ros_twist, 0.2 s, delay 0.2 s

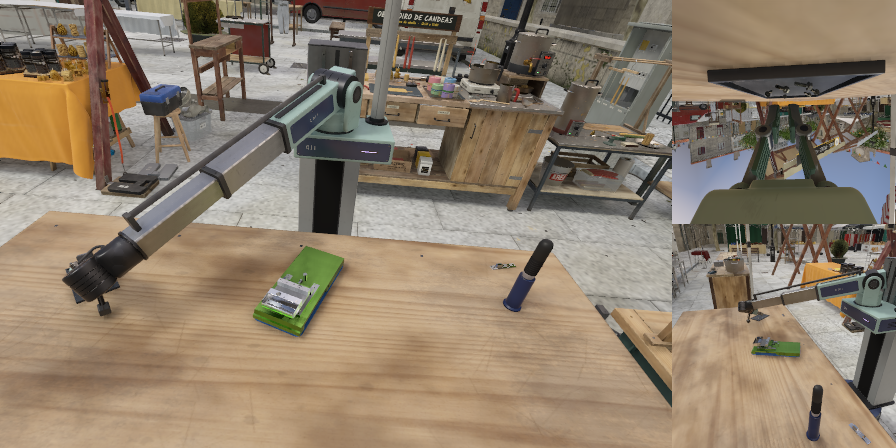R 614 -601 37, -67 -54 -51, 63 -77 0, 11. Base. Camera 1270 -1 686, -82 3 -57, -1 100 8

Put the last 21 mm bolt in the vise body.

twist: {linear: {x: -0.005, y: -0.003, z: 0.000}, angular: {x: 0.00, y: 0.00, z: 0.00}}
gripper: {position: 0.011}
cmd_vel: {linear: {x: 0.000, y: 0.000}, angular: {z: 0.00}}
